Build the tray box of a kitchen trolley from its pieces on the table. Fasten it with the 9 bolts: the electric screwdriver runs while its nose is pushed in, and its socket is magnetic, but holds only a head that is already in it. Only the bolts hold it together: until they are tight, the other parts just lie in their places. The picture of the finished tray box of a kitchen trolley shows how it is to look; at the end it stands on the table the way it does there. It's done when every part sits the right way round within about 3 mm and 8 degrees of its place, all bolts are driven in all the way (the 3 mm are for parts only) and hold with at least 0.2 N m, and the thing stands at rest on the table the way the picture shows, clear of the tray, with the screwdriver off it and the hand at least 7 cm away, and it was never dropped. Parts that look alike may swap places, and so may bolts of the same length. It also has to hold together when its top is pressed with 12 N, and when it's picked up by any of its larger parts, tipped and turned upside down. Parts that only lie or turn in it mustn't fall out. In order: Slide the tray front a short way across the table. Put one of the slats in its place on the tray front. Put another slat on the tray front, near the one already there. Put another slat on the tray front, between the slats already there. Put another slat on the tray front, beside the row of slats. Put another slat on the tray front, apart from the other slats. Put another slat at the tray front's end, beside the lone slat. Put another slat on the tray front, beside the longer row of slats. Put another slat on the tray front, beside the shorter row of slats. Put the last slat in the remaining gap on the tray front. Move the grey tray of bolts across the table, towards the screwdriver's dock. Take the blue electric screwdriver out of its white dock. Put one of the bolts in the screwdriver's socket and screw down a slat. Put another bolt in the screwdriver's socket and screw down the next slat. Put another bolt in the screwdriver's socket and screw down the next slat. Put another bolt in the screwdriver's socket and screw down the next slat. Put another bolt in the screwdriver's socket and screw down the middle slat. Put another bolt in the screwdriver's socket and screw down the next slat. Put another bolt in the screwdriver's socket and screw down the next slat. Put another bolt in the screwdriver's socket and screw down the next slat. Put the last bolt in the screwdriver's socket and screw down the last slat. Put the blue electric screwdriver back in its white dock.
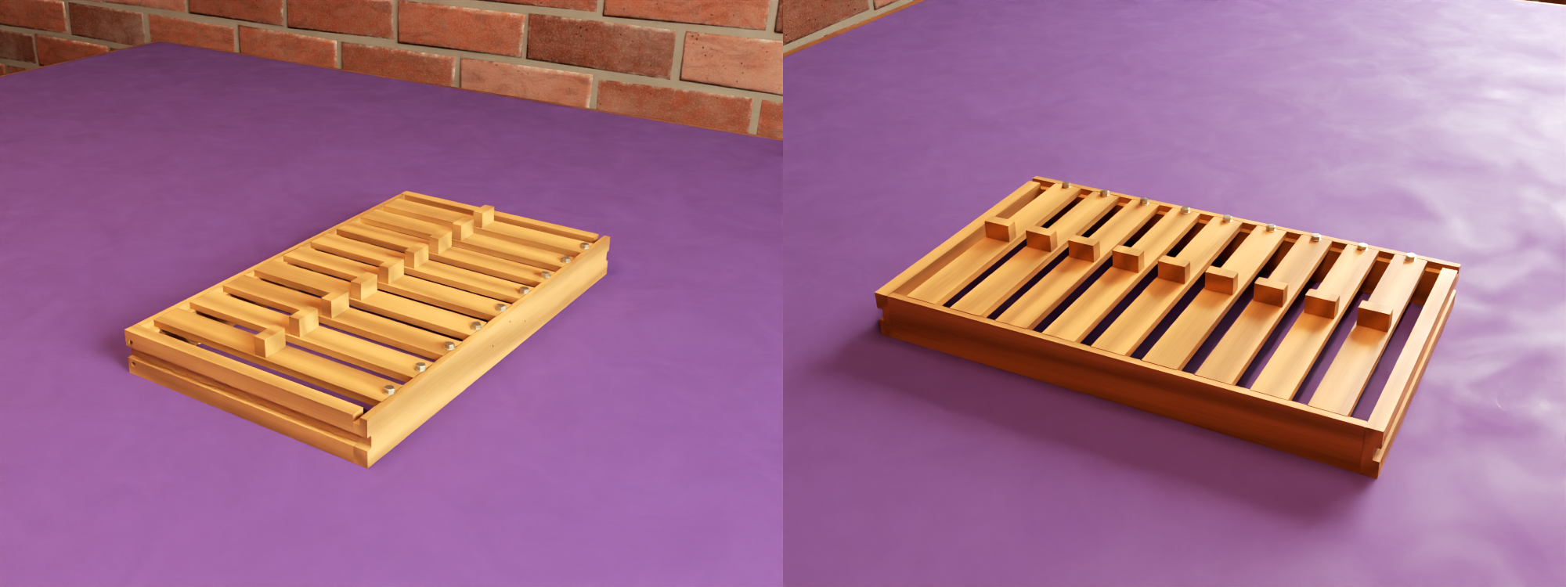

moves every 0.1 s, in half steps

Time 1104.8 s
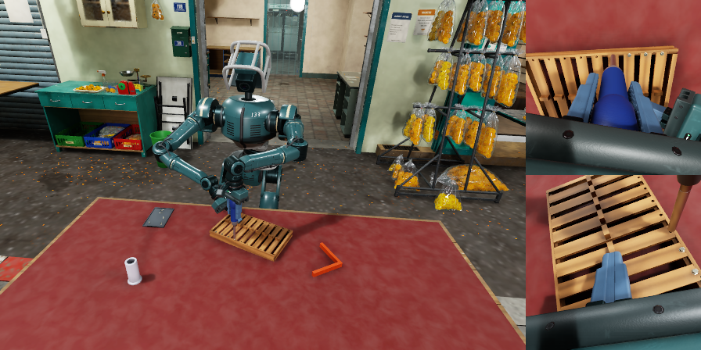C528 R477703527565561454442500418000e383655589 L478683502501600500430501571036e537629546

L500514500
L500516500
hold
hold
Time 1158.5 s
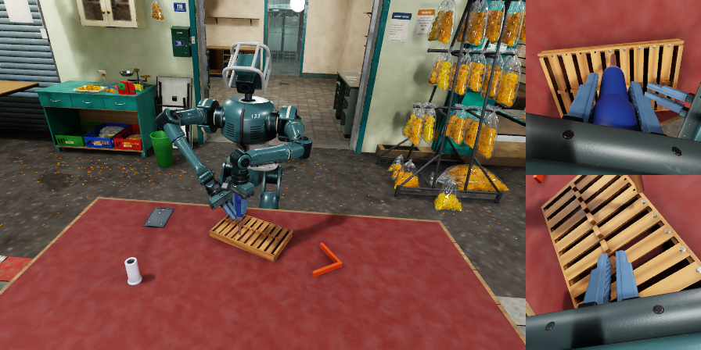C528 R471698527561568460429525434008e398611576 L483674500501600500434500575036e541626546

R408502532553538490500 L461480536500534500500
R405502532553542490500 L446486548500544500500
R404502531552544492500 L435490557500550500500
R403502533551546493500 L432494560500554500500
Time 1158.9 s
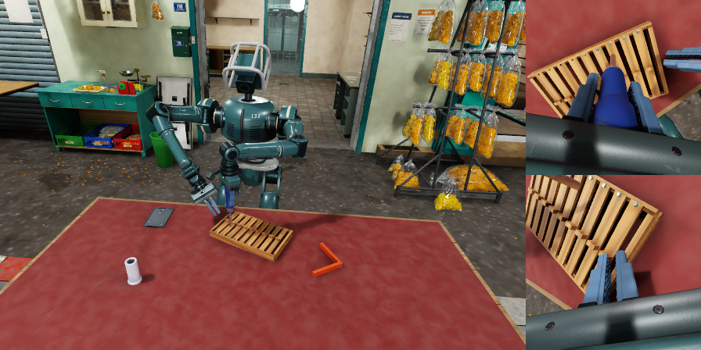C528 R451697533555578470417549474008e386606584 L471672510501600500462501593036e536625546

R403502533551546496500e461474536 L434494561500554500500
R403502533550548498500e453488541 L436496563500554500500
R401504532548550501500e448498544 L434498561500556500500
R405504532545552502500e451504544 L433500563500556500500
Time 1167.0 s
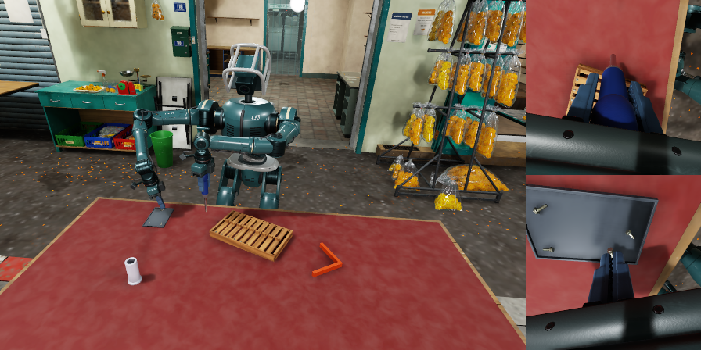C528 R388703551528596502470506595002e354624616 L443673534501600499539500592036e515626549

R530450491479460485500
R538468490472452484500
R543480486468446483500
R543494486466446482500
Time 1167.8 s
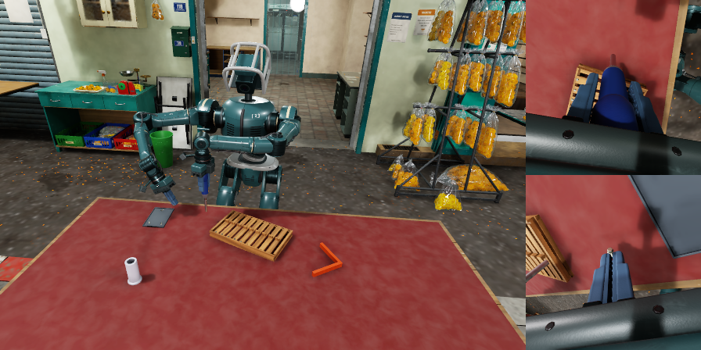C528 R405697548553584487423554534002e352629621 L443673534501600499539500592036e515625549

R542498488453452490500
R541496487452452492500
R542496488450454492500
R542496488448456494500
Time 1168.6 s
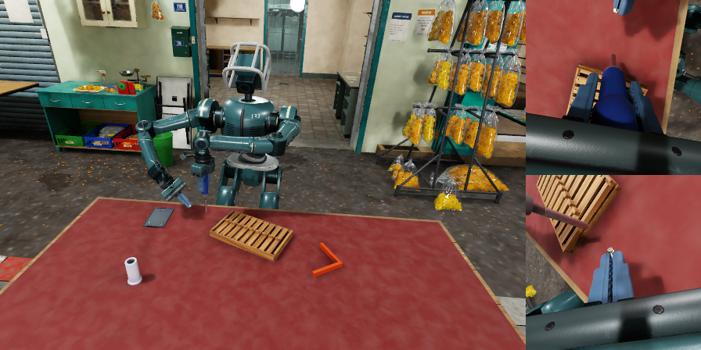C528 R421697545573562471436548441002e353641623 L443673534501600499539500592036e515625549

R544502489440466500500
R542506488438470502500
R540516488443474502500e512548496
R540528488450478502500
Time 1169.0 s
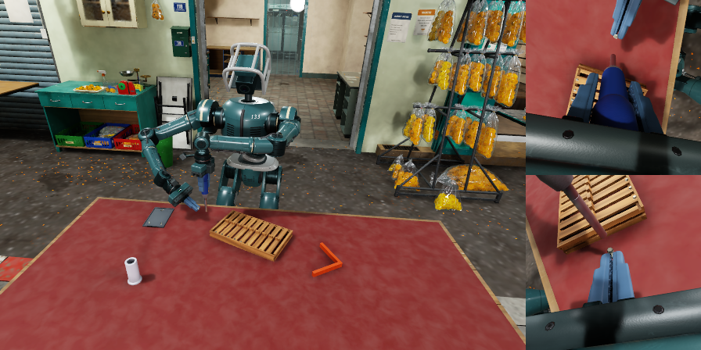C528 R429702542579549464451516414002e355651623 L443673534501600499539500592036e515626549

R537534489459482503500
R534532489472488502500
R528526490484494502500
R520514492
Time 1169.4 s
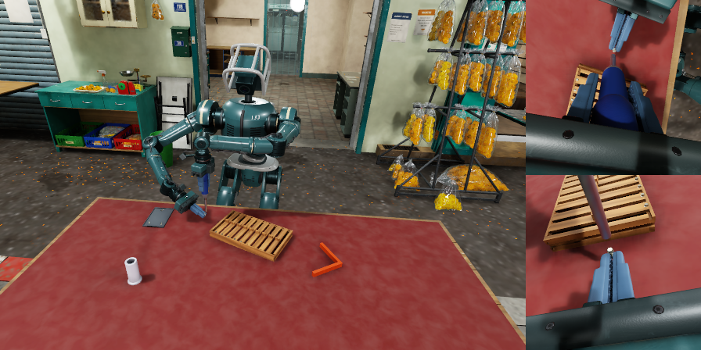C528 R436708540582543462458500409002e360661620 L443673534501600499539500592036e515626549

R512504493
hold
hold
hold
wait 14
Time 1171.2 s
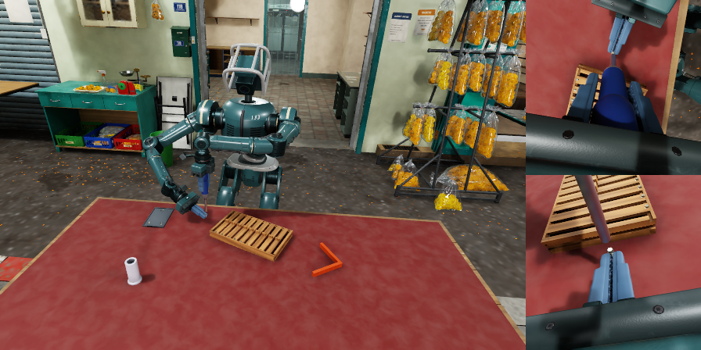C528 R437708540582543462458499409002e361662619 L443673534501600499539500592036e515626549

L497502501
L496504499
L497506501
L500506500
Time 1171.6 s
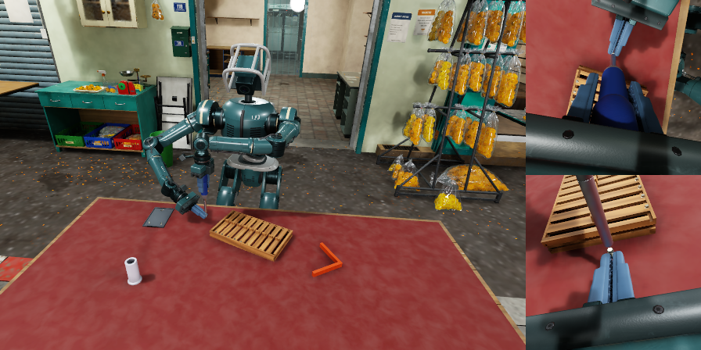C528 R437708540582543462458500409002e361662619 L442674534501600499539500592036e515626549

R500498500 L500506500
L500504500
L500504500
hold
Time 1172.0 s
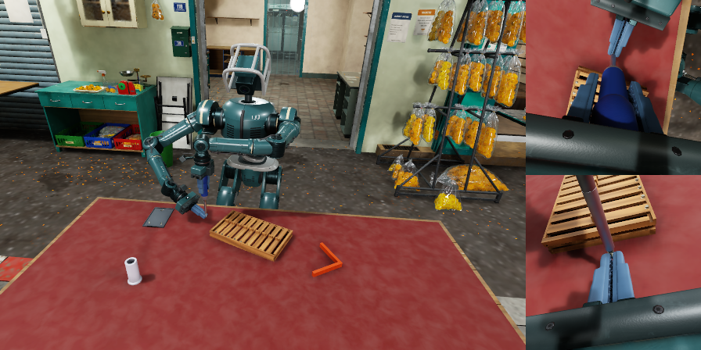C528 R437708539582543462458499409002e361661619 L442676534501600499539500592036e515627549

L500502500
hold
L502502501
L500502500
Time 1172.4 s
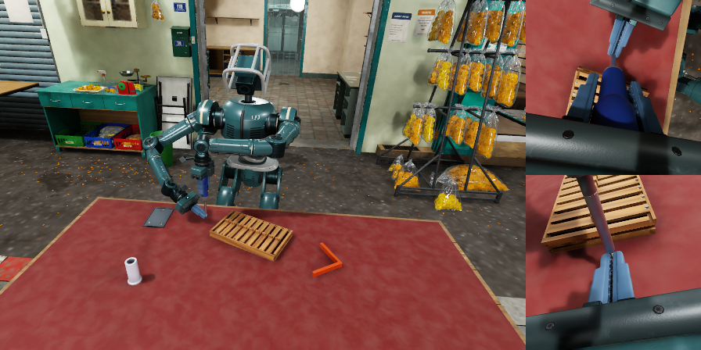C528 R437708539582543462458499409002e361661619 L443676534501600499539500592036e515627549

L500502500
hold
L500502500
L500498500
R500498500
hold
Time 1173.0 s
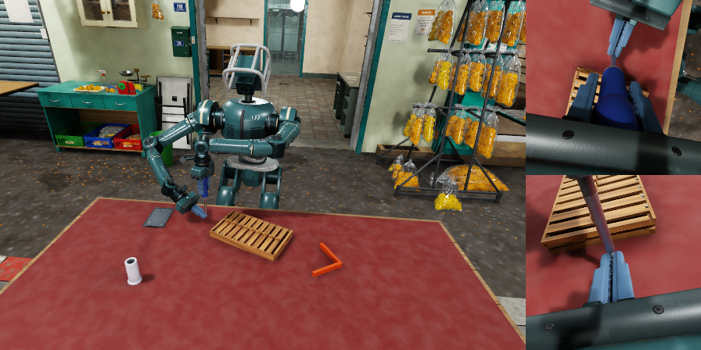C528 R437708539581544462458499409002e361661619 L442677534501600499539500592036e515628549

hold
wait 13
L499502494
L501502496
L503502502
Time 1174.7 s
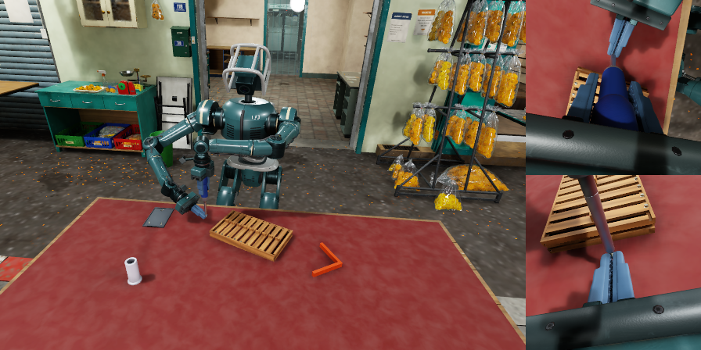C528 R437709539581544462458500409002e361661619 L442677534501600500539500592036e515628549

L503500507
L497500501
L495500497
L504500498
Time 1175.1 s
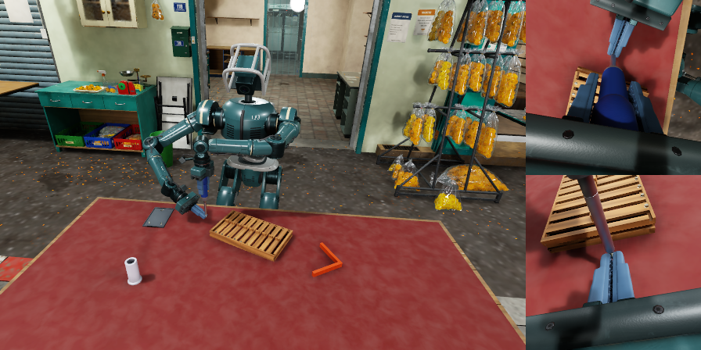C528 R437709539581544462458500409002e361661619 L442677534502600500539500592036e514628549

L506500502
L501502503
L493502503
L497500498
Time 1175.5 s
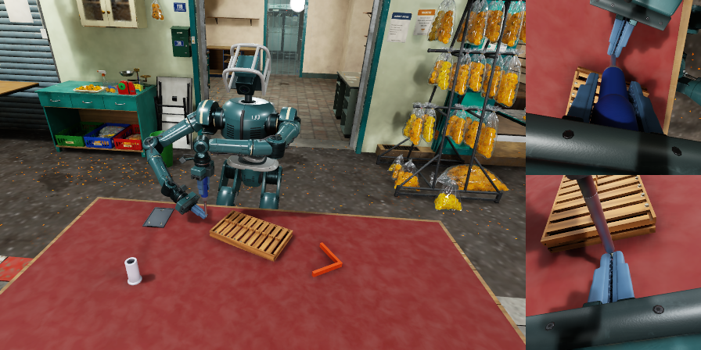C528 R437709540581544462458500409002e361661619 L442677534502600499539500592036e515628549

L503500495
L504500498
hold
L499500502
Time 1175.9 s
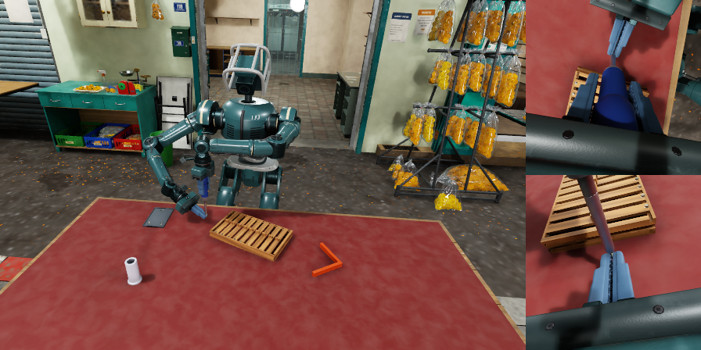C528 R437708539581544462458499409002e361661619 L443677534501600500539500592036e515628549

hold
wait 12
L500500500500498500500
L500500500500486500500
L499500502500470500500
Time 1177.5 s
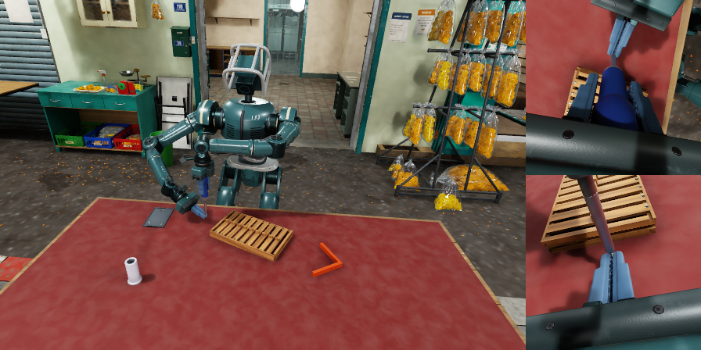C528 R437708539581544462458500409002e361661619 L443677534501600500535500594036e515628549

L499500502498462499500
L499500502500460500500
L499500502500460500500
L500500500500460500500
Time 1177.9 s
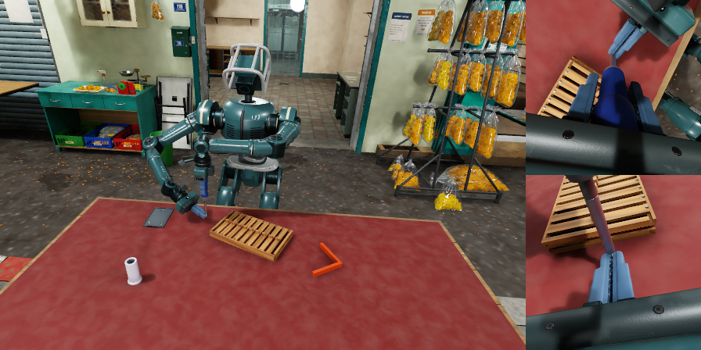C528 R437708540582543462458499409002e360661619 L443677535502600499506500600036e515628549

L499498502500460500500
L499498502499460502500
L500498500502462501500
L500498500502462501500
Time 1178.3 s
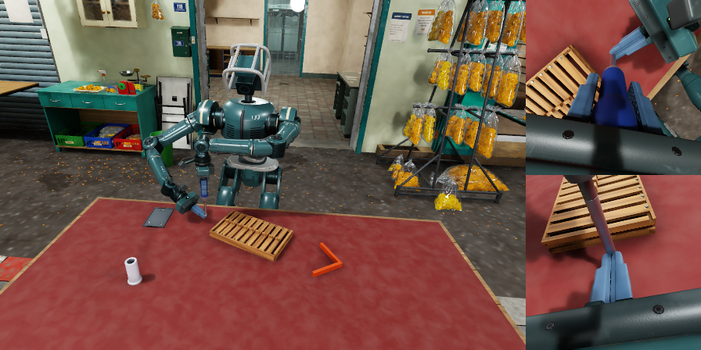C528 R437708540582544462458499409000e360661619 L443677536501600499477501597036e515628549

L500498500500460500500
L499498502500460500500
L500498500502460501500
L500498500502462501500
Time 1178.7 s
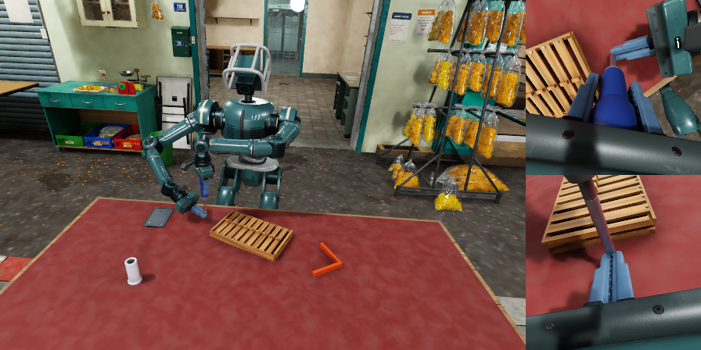C528 R437708540582543462458500409001e360661619 L443677537502600500449501586036e515628549

L500498500500462500500
L500498500500462500500
L500496500500476500500
hold
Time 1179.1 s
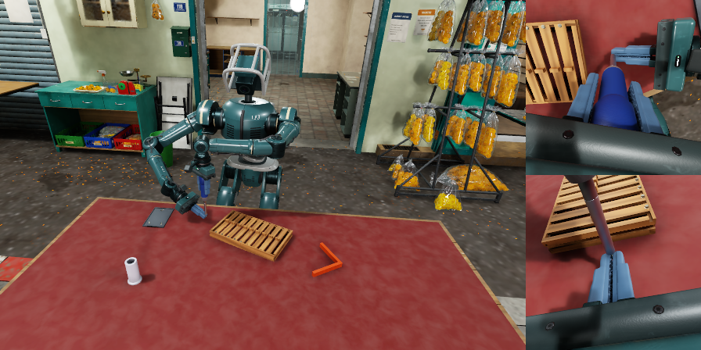C528 R437708540582543462458499409002e360661619 L443677537501600501430501571036e515627549

L500496500500498500500
hold
hold
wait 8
R500500500500500500515
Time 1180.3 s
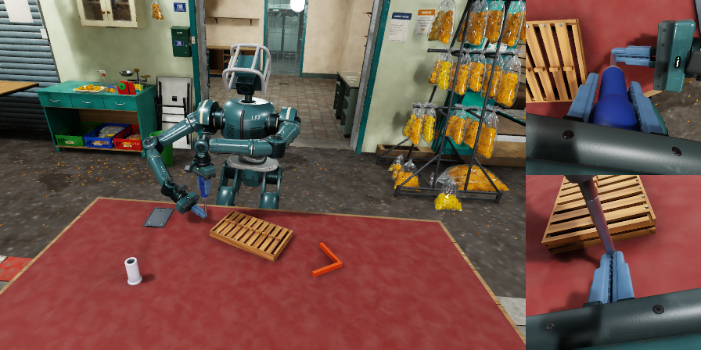C528 R437708540582543462458500409002e360662619 L443677537502600501429501570036e515627549

R500502500500500500508
L500500500
hold
hold
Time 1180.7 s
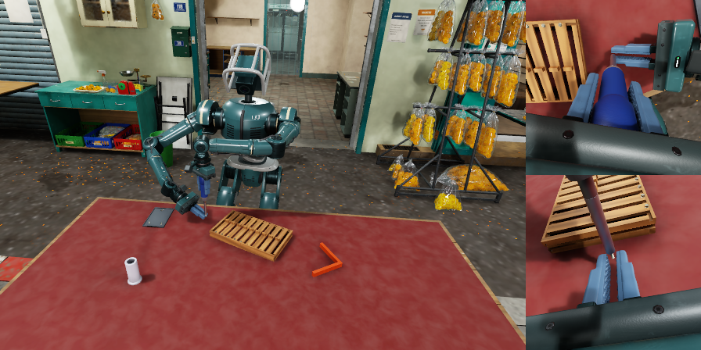C528 R437708540582543462458500409010e361662619 L443677537501600501429501570036e515628549

L502496501
L502490501
L500482500
L498476499
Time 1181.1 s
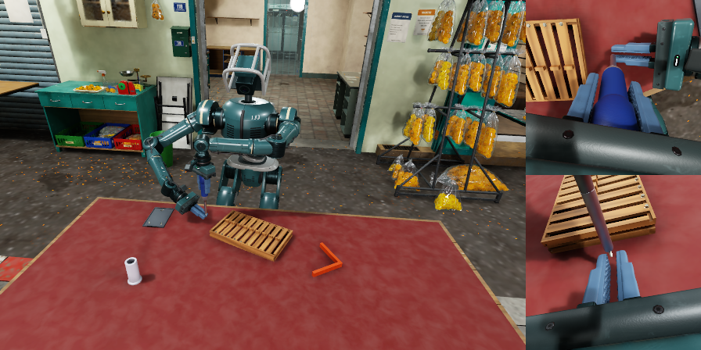C528 R437708540582543462458500409010e361662619 L443675537501600501429501570036e515627549

L503478495
R500500500500500500491 L513486487
R504494498 L530492474
R511488495502502501500 L546492461
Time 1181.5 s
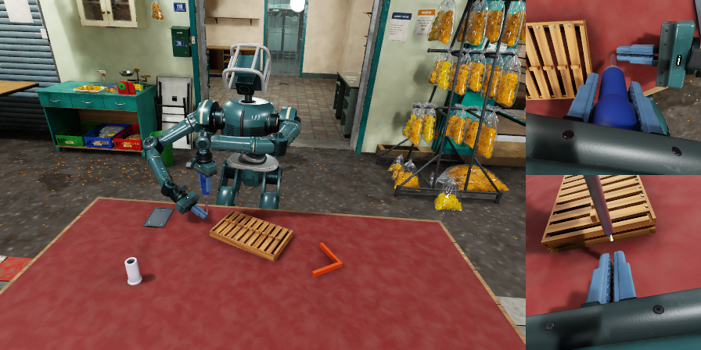C528 R437708539582543462458500409000e361662619 L446672534501600500429501570036e517625548

R530480489502504504500 L561492450
R548476482503504507500 L570494444
R568478474503506507500 L573496439
R586486469504508508500 L576498435
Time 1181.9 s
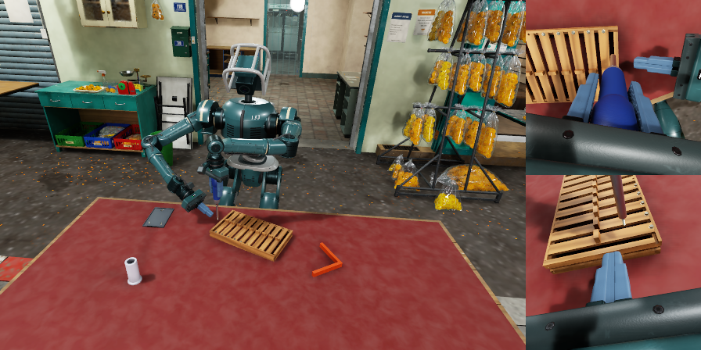C528 R447703536579547460455500411000e362656610 L460671522501600501429500570036e529625546

R596492466506508509500 L577500434
R595494463506508509500 L576500435
R592494464506508509500 L574500437
R590492464506510509500 L574500434
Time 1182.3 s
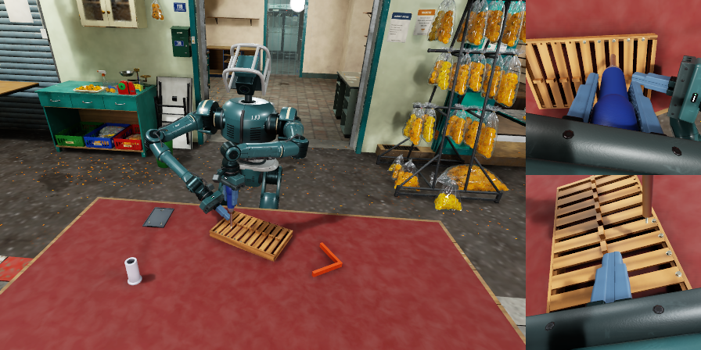C528 R468701528573553458450500413000e378637586 L476672508501600501429500570036e539625546

R585496464505510511500e641392417 L569504438
R583500467505510511500 L563508446
R573506475504508508500 L549514461498502499500
R557508481503506507500 L532520474
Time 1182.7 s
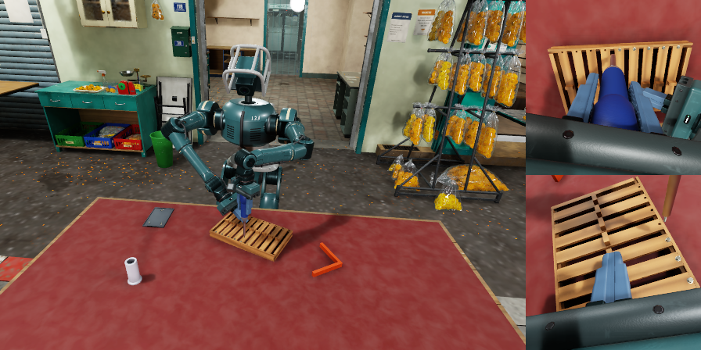C528 R486701521567559455444500417000e406620572 L490674497501600501429500571036e543627546

R536512490502504504500 L515522486
R516510494 L505514493
R506508499 L500506500
hold
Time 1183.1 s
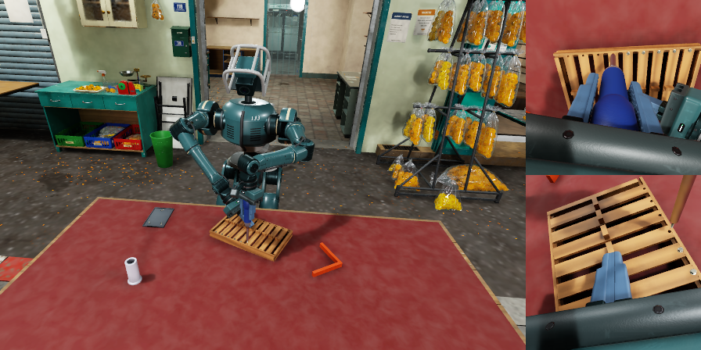C528 R491703520565561454443500418000e413620571 L492678495502600500430501571036e544628546

hold
hold
L500498500
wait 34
L502502501
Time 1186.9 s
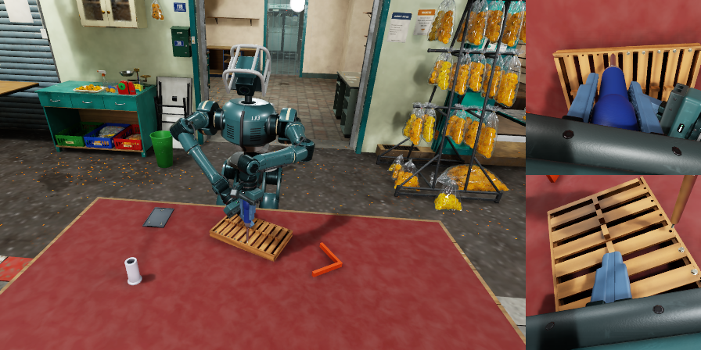C528 R491703520565561454443500418000e413620571 L492678495502600500430501571036e544628546

L502506501
L502506501
L502504501
L500504500
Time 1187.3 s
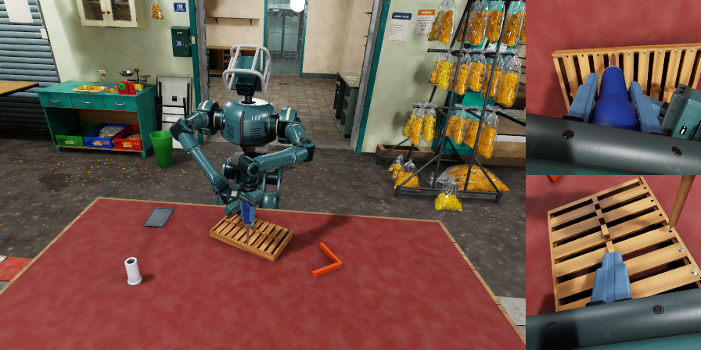C528 R491703520565561454443500418000e413620571 L492679495502600500430501571036e545629546

hold
L498500499
L500500500
hold
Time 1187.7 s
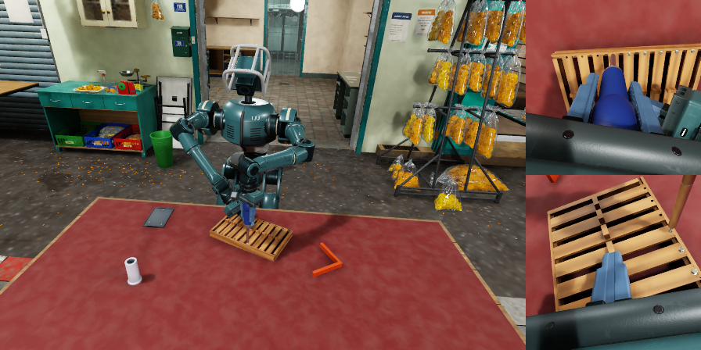C528 R491703520565561454443500418000e413620571 L492680495502600500430501571036e544630546

L500500500
L500502500
hold
L500502500
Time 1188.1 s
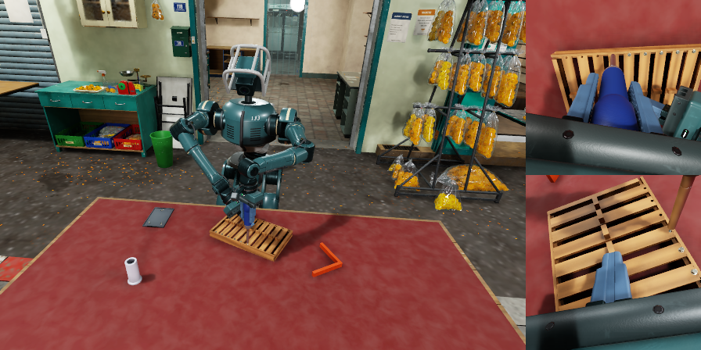C528 R491703520565561454443500418000e413620571 L492681495502600500430501571036e544630546

L500502500
L500502500
L500502500
L502502501
hold
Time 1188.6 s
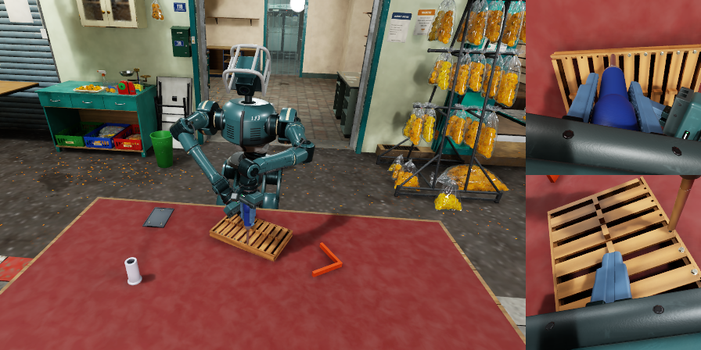C528 R491703520565561454443499418000e413620571 L492681495502600500430501571036e545630546

L502504501
L500506500
L500498500500500500500
hold
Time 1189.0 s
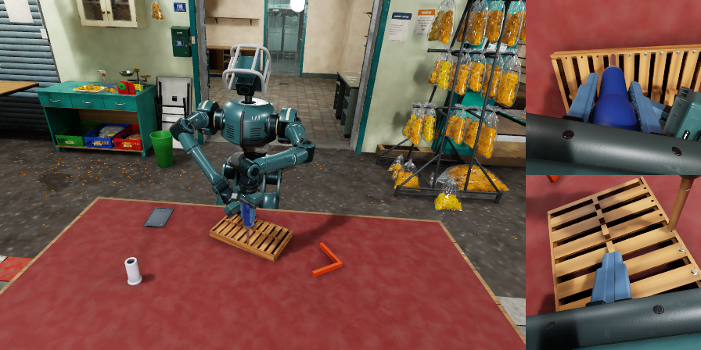C528 R491703520565561454443499418000e413620571 L492681495501600500430501571036e545630546

hold
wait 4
L503500499
L503502499
L502502501
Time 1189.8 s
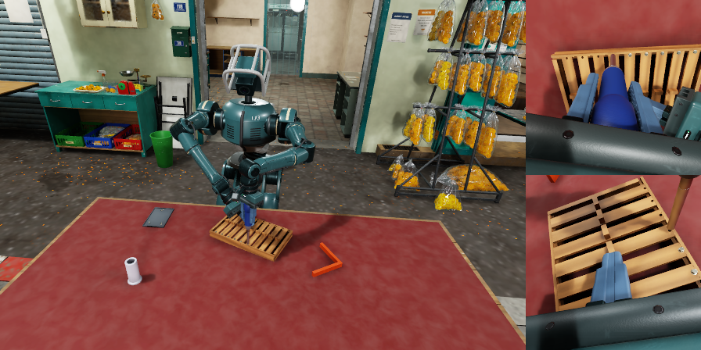C528 R491703520565561454443499418000e413620571 L492681495501600500430501571036e545630546

L496502502
L492502504
L491502506
L496502502
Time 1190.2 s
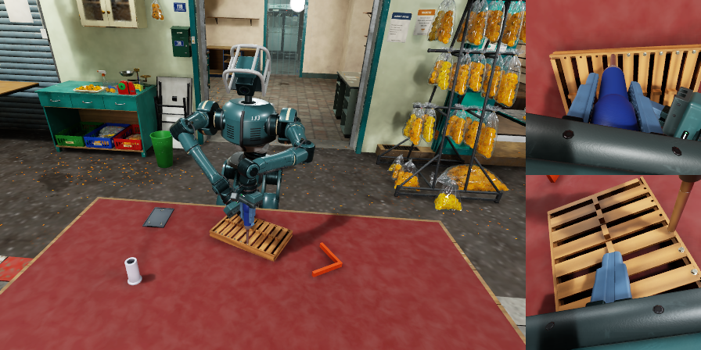C528 R491703520565561454443499418000e413620571 L491682495502600500429502571036e545630546

L499502497
L506502495
L508502496
L507502500
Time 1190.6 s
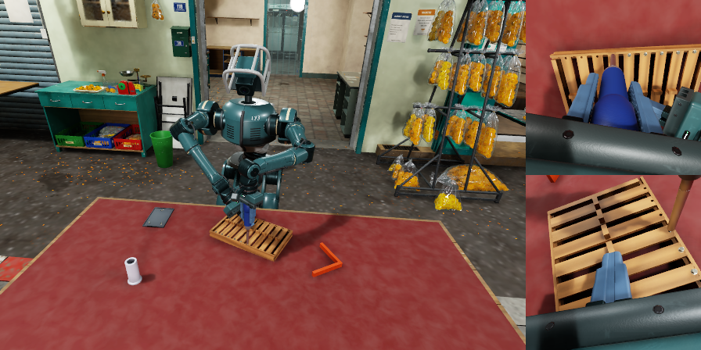C528 R491703520565561454443499418000e413620571 L492682495501600501430500571036e545630546

L502502504
L498502506
L495502504
L497502501
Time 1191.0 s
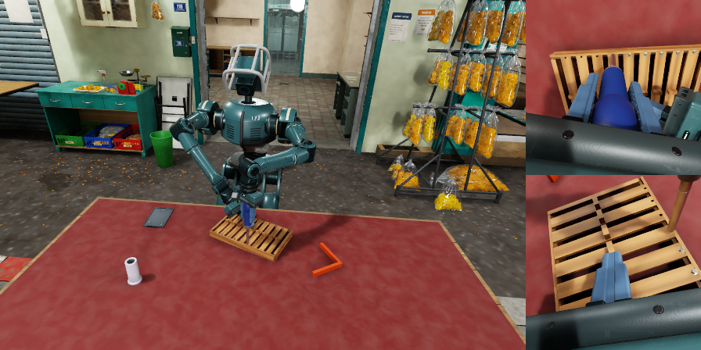C528 R491703520565561454443499418000e413620571 L492682495501600499429502571036e546630546

L501502498
hold
hold
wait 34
L500504500
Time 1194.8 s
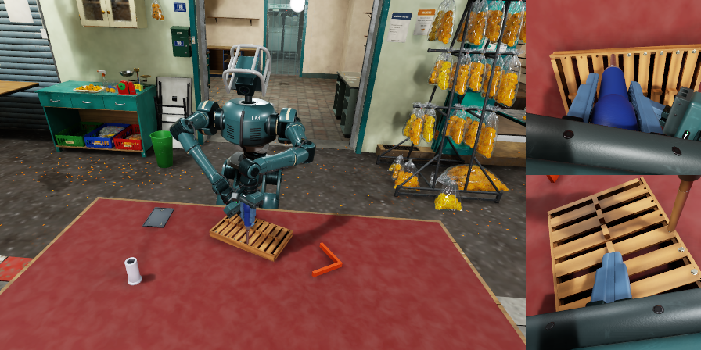C528 R491703520565561454443499418000e413620571 L492682495501600500430501571036e545630546

L500510500
L500512500
L500512500
L500514500
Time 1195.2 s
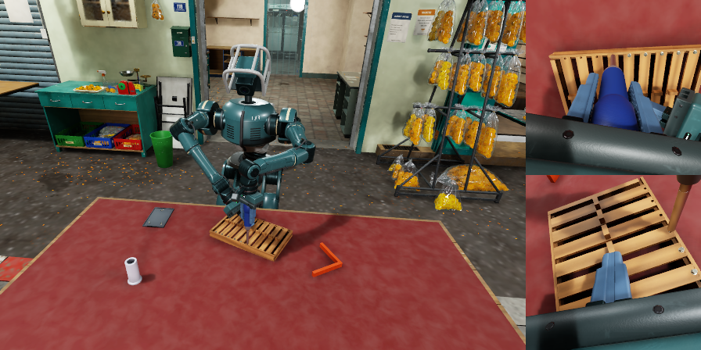C528 R491703520565561454443499418000e413620571 L492682495501600500430501571036e545631546

L500514500
L500514500
hold
hold
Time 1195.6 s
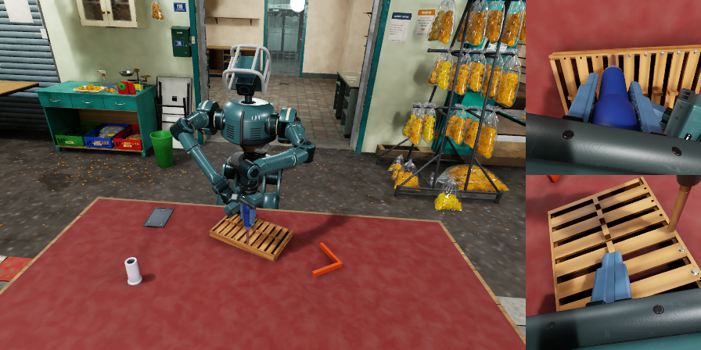C528 R491703520565561454443499418000e413620571 L492683495501600500430501571036e545631546

L500514500
hold
L500516500
hold
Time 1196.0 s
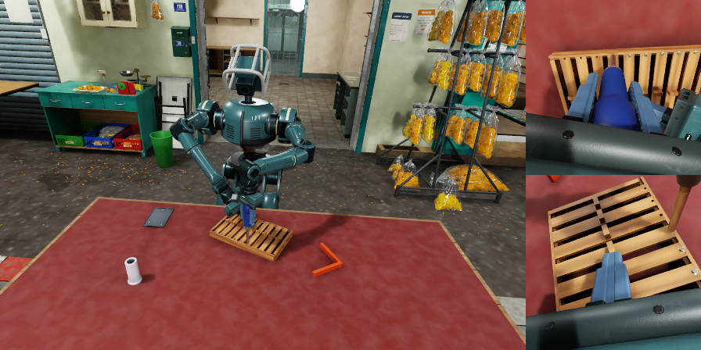C528 R491703520565561454443499418000e413620571 L492683495501600500429501571036e545631546

hold
hold
hold
hold
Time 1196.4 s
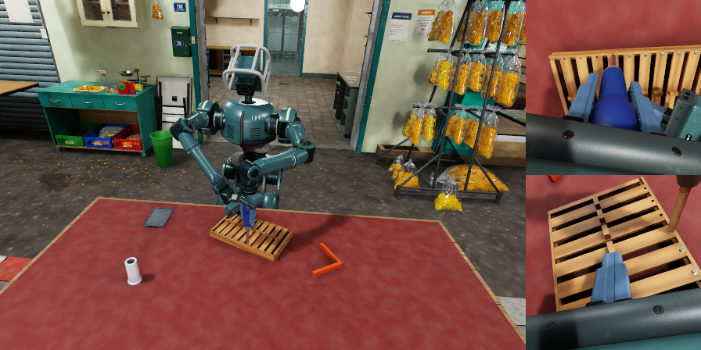C528 R491703520565561454443499418000e413620571 L492683495501600500429501571036e545631546

L500516500
hold
hold
hold
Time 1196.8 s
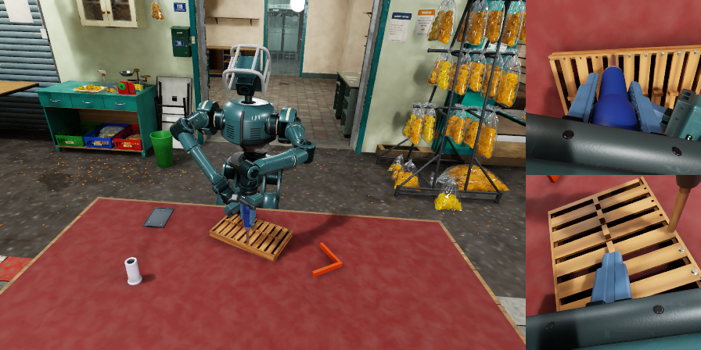C528 R491703520565561454443499418000e413620571 L492683495501600500429501571036e545631546

hold
hold
hold
L500516500
